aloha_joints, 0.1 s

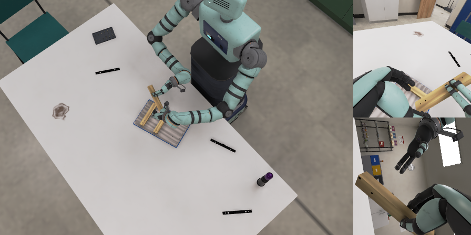R joints 52 24 -83 104 5 -125 110, 487 -55 200, 74 -44 -51, 66 32 68, 11, tips 12 26 104, 18 49 105, 4 50 105. L joints 49 21 -18 75 99 -101 67, 525 46 230, -52 -59 -61, -85 33 41, 55, tips 13 -6 104, 18 -73 105, 3 -73 105. Torso joints 312. Base. Camera 829 668 1909, -19 -29 -94, -76 64 -5
[0.848, 0.361, -0.315, 1.312, 1.733, -1.769, 1.178, 0.68, 0.013, -0.006, 0.104, 0.018, -0.073, 0.105, 0.003, -0.073, 0.105, 0.912, 0.425, -1.457, 1.808, 0.084, -2.189, 1.927, 0.13, 0.012, 0.026, 0.104, 0.018, 0.049, 0.105, 0.004, 0.050, 0.105, 0.312, 0.000, 0.000, 0.000]

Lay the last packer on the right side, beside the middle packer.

[0.849, 0.361, -0.315, 1.314, 1.733, -1.770, 1.179, 0.69, 0.013, -0.006, 0.104, 0.018, -0.073, 0.105, 0.003, -0.073, 0.105, 1.048, 0.449, -1.576, 1.844, 0.069, -2.067, 1.820, 0.00, 0.014, 0.038, 0.101, 0.017, 0.040, 0.102, 0.004, 0.046, 0.104, 0.312, 0.000, 0.000, 0.000]
